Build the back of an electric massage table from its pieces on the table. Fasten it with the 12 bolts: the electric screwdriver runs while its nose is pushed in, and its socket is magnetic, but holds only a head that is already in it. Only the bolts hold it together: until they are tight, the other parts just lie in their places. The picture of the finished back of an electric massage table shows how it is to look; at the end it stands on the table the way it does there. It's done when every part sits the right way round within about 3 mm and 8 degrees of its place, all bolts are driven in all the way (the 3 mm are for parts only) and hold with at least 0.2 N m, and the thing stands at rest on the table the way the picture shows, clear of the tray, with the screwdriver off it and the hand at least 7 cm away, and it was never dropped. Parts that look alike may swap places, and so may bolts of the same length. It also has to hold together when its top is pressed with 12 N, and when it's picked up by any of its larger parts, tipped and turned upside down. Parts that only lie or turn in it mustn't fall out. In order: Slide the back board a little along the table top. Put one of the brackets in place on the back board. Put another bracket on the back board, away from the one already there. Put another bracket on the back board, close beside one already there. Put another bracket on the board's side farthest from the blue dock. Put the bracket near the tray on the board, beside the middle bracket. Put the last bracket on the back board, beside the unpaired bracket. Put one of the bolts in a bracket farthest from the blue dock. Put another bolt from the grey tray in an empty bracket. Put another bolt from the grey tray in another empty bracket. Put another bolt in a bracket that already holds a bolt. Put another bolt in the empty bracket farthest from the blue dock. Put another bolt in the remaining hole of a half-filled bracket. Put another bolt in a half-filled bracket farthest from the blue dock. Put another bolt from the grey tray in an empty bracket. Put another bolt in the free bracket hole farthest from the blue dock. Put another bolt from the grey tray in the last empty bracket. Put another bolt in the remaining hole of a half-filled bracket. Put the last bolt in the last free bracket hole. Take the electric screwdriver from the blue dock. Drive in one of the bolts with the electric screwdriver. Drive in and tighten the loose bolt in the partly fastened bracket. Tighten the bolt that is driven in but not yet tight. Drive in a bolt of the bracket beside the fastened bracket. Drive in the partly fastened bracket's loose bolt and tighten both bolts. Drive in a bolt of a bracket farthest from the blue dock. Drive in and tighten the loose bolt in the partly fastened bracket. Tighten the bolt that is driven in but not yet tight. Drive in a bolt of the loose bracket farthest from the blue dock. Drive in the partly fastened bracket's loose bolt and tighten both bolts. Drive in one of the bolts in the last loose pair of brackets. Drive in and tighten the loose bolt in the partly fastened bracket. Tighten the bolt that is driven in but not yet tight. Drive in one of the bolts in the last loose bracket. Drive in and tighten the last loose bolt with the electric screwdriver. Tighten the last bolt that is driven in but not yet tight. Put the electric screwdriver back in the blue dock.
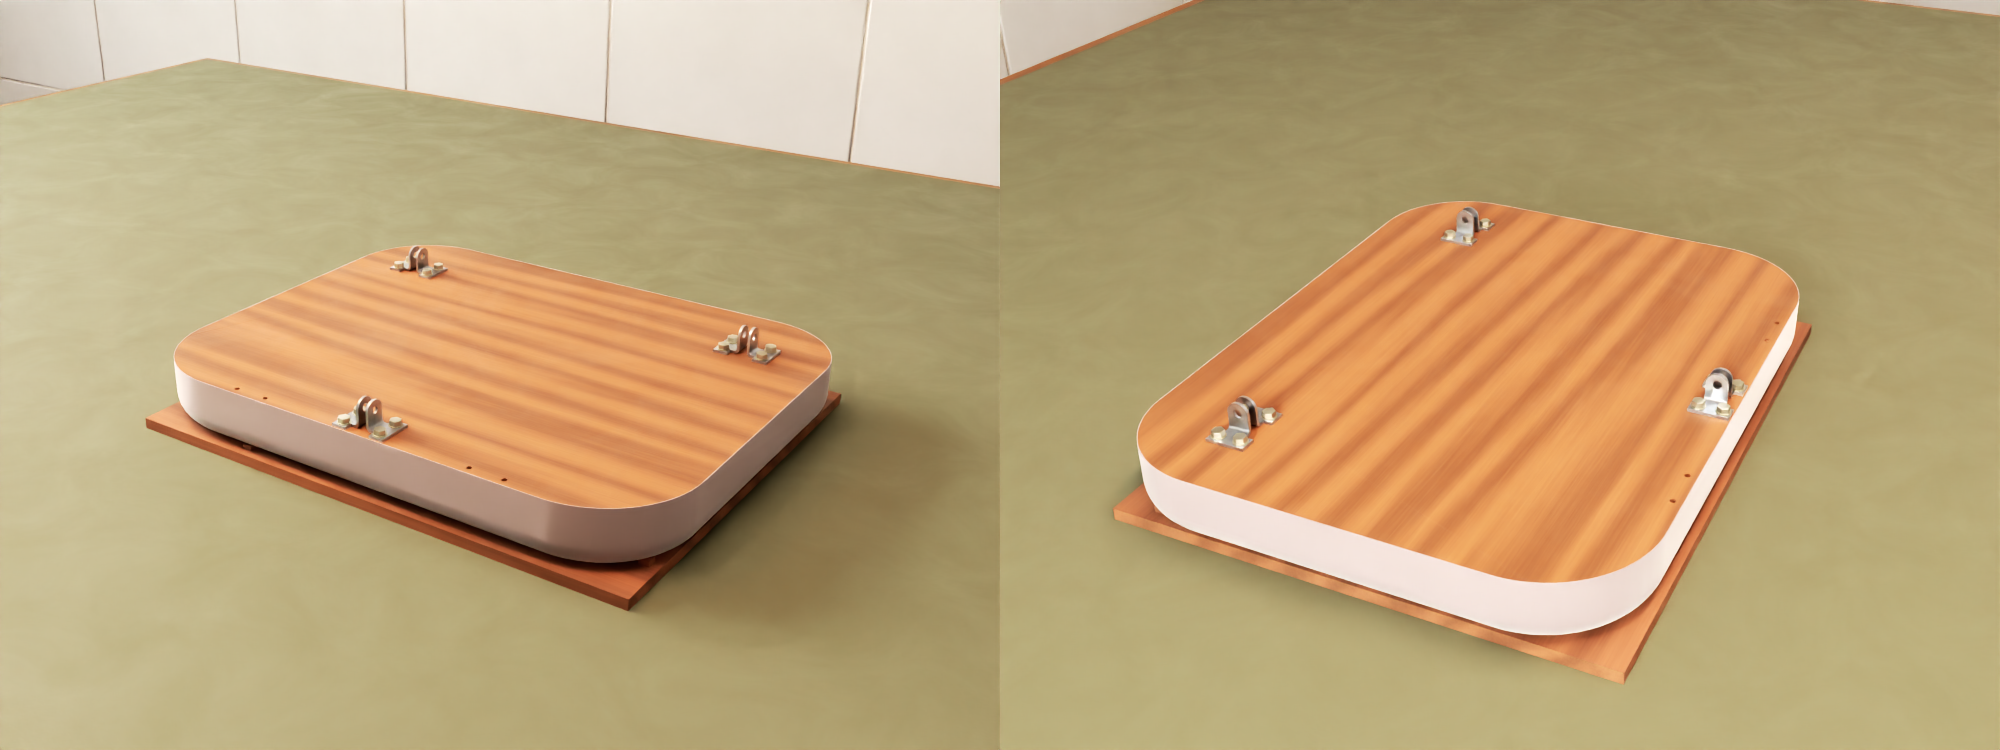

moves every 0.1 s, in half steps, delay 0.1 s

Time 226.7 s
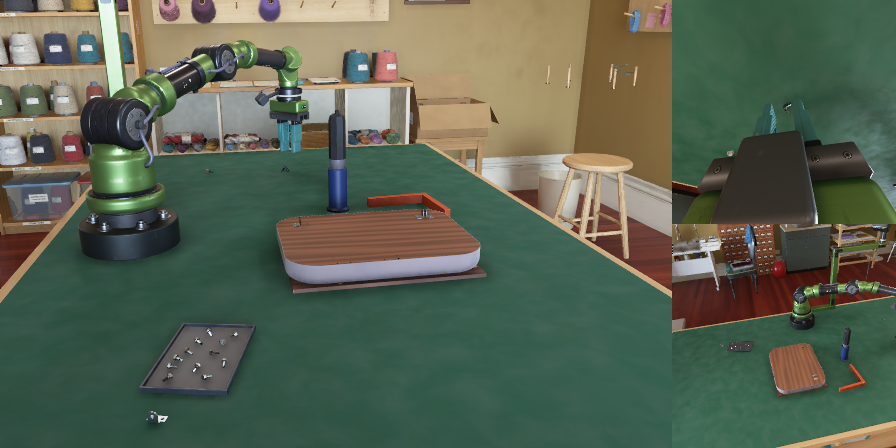C518 R470579649500600500581500442028e437518579

R501478501506490497500
R501478501511476494500
R500482500519462490500e505410459
R493488499526450489497
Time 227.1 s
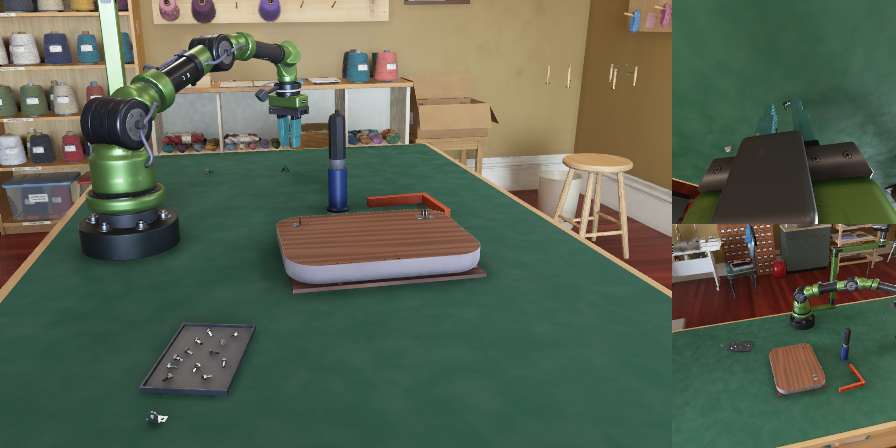C518 R470575649503600506588500452025e437506574

R487492499532440488500
R488496495535436491500
R488502492537436498500
R488504492537436501500
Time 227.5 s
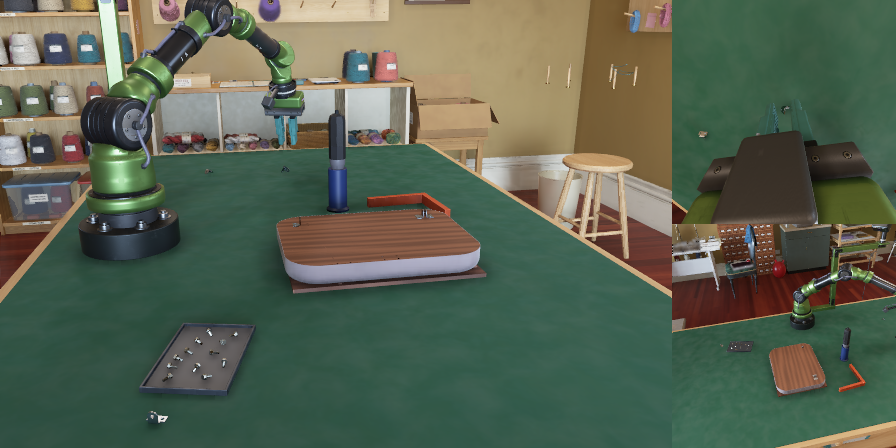C518 R468573648501595531600500495022e442491561

R491506492536436505500
R492508490534434510500
R495512490535434515500
R495514490532436518500
